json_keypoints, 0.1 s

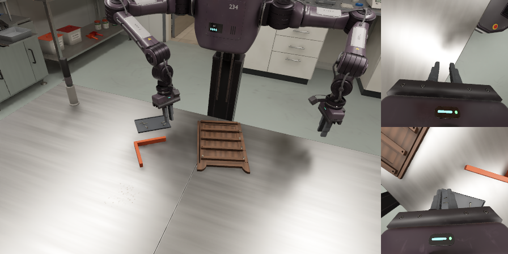R 437 -129 813, 7 16 -99, 86 -51 -2, 13. L 328 492 849, 1 0 -100, -95 -31 -1, 24. Base. Camera 1314 248 1490, -76 -24 -60, -33 94 4
{"right": {"points": [428.3, -148.3, 931.5, 422.6, -121.1, 813.6, 451.2, -137.9, 813.0]}, "left": {"points": [326.6, 491.7, 969.4, 306.5, 485.1, 849.3, 348.5, 498.6, 849.6]}, "base": [0.0, 0.0, 0.000]}

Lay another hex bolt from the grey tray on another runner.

{"right": {"points": [454.9, -176.3, 928.1, 435.5, -165.1, 808.3, 472.4, -187.3, 808.0]}, "left": {"points": [326.3, 491.7, 968.9, 306.3, 485.0, 848.8, 348.3, 498.6, 849.1]}}
